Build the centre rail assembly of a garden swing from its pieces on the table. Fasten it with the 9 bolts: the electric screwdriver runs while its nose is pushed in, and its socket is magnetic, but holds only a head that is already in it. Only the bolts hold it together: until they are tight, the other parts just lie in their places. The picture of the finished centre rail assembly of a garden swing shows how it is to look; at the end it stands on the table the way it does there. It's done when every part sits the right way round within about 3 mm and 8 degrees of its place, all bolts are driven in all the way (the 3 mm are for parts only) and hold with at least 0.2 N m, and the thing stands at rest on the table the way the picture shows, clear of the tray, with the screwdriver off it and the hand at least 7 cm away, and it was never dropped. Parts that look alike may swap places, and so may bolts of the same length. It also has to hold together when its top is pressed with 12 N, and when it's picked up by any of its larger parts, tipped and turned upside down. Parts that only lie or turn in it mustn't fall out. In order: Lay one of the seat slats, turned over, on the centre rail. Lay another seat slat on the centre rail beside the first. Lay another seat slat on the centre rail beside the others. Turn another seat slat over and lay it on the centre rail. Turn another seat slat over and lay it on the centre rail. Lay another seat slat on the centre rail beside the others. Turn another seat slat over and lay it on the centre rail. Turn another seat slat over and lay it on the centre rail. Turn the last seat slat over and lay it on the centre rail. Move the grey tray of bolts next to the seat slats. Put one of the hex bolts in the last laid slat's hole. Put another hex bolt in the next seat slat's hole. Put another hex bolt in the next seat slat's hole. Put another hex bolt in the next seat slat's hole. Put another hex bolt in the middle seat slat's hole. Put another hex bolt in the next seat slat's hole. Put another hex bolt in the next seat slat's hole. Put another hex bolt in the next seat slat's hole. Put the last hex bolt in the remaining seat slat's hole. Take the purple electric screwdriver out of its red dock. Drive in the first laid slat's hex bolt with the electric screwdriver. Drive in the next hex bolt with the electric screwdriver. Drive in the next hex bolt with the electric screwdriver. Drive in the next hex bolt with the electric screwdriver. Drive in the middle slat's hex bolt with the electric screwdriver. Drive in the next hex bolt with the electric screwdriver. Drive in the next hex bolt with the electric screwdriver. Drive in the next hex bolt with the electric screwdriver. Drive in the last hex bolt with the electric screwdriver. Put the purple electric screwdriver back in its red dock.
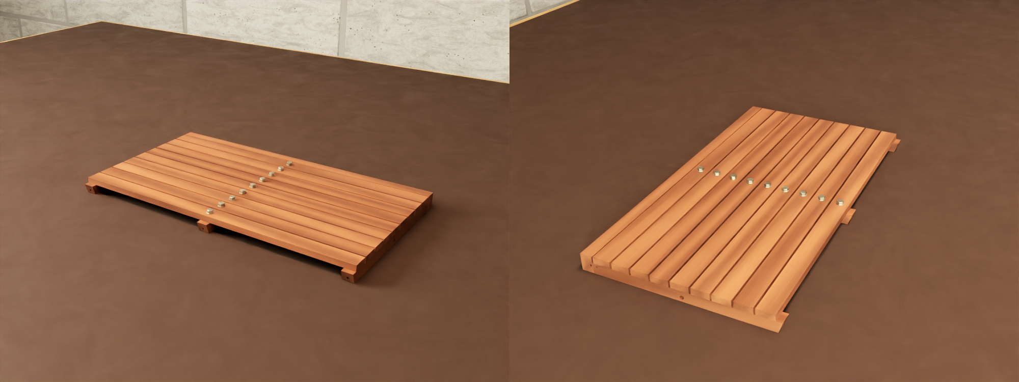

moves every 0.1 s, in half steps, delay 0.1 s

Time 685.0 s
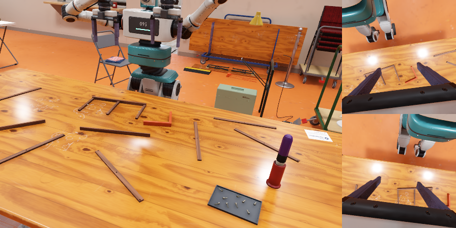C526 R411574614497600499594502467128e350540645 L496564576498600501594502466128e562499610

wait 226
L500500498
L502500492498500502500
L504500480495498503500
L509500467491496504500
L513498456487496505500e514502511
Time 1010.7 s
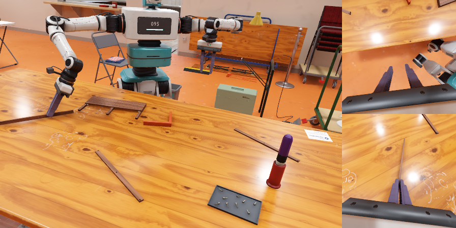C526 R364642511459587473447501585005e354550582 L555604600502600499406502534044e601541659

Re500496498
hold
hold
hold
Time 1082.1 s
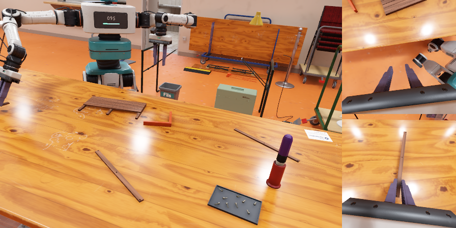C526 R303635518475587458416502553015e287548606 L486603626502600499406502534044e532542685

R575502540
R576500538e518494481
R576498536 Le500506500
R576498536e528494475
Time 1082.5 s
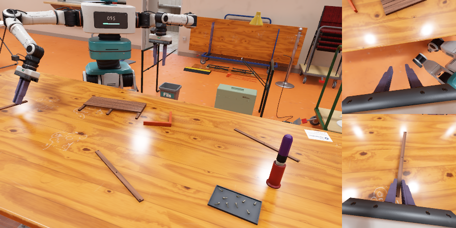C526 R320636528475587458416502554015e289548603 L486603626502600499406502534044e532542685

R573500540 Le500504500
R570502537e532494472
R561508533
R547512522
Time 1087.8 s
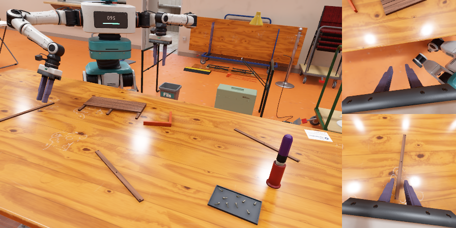C526 R342635537480592465415502553035e298548595 L486603626502600499406502534044e532542685

R468466457528500481500
R469466455530500482500
R471468455528500481504
R476472460524500484500
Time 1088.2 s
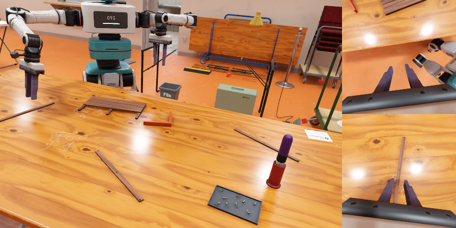C526 R335627527493599487416501554039e298545595 L486603626502600499406502534044e532542685

R480478469519500488500
R486484477512500490500
R491492486505500495500
hold
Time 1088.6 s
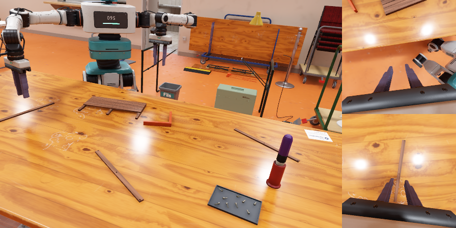C526 R332623521503600500416502554039e306545591 L486603626502600499406502534044e532542685

R498500500500500502504
hold
hold
hold
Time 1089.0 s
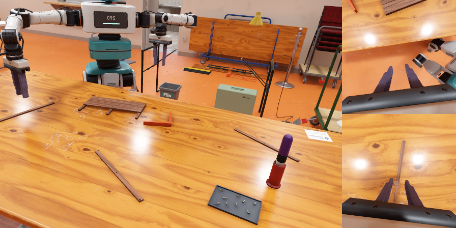C526 R331623521502600500416502554042e307545590 L486603626502600499406502534044e532542685

R500500500500500500497
hold
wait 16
R500502500500500500495
R498522498
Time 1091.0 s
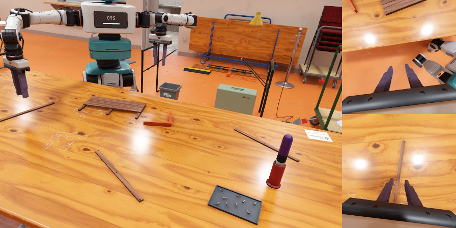C526 R331623521502600500416502554040e307545590 L486603626502600499406502534044e532542685

R497548493500500500488
R498564491
R496570491
R495560493
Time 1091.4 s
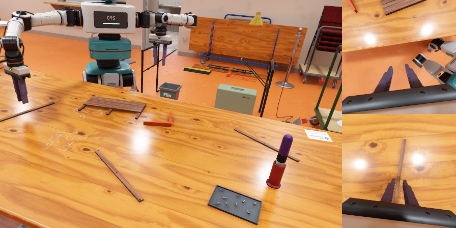C526 R331632520502600501416502554028e309549589 L486603626502600499406502534044e532542685

R498544498
R500528498
R498516500500498500503
R498508500
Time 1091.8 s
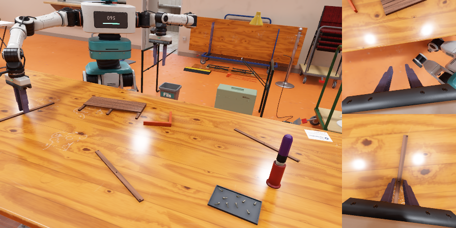C526 R331642519502600501416502554028e312555588 L486603626502600499406502534044e532542685

R500508500
R500506500
R500504500500500500496
R500504500
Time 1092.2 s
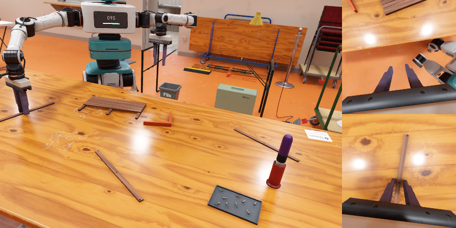C526 R330644519503600501415502553031e313555588 L486603626502600499406502534044e532542685

hold
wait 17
R500500500
R500498500
R500496500
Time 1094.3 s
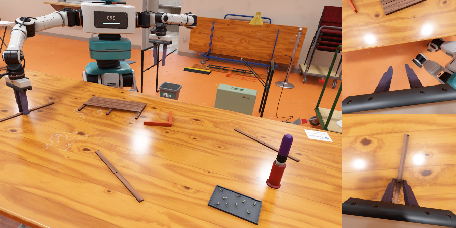C526 R331644519503600500415502553026e313556588 L486603626502600499406502534044e532542685

hold
R500498500
R500500500500502500474
hold
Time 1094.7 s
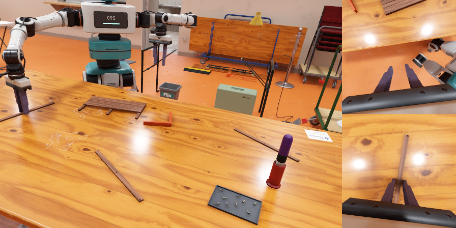C526 R331644519502600501415502553026e313555588 L486603626502600499406502534044e532542685

hold
hold
hold
hold
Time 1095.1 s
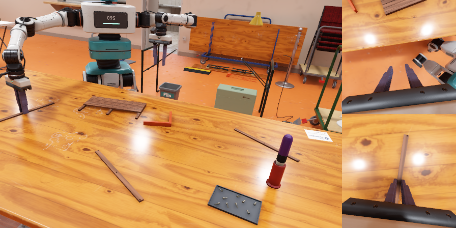C526 R331644519503600501416502554015e313555588 L486603626502600499406502534044e532542685

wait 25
R500498500
R500484500 L493500496497496505500
R502468500 L484500490495494515503
R507454506500498498500 L476502489493490523500
